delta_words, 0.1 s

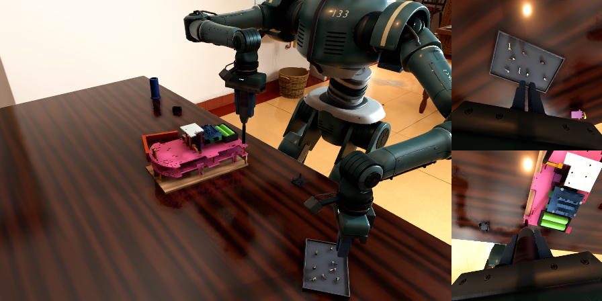R 57 442 972, 0 100 -1, -85 0 52, 31. L 256 584 556, 0 100 0, 10 0 100, 7. Base. Camera 634, 0 51 86, 100 0 0

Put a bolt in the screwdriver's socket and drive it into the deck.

R right 2 down 3 tipaway 0 close 31 L right 0 open 1 B500500500
